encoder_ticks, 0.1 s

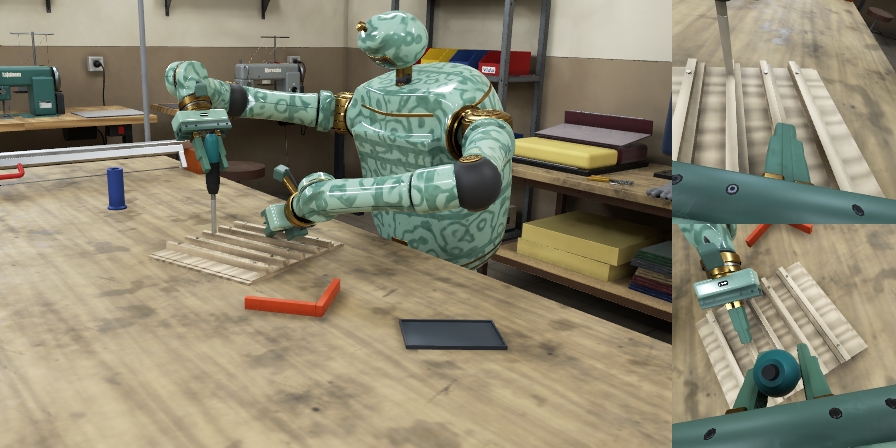R joints 117 32 -80 81 -90 89 -67, 629 -61 172, 0 60 -80, 100 0 0, 29. L joints 103 44 -97 106 -64 37 -65, 542 20 37, 1 -86 -52, -100 0 -1, 0. Torso joints 122. Base. Camera 1255 1238 439, -57 -78 -26, -81 58 2
3375,2410,1136,2968,1026,3059,1291,29,3218,2549,947,3257,1324,2472,1311,0,122,0,0,2048

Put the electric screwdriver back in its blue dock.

3391,2405,1138,2958,1030,3076,1288,1,3220,2544,937,3254,1316,2472,1318,0,121,0,0,2048
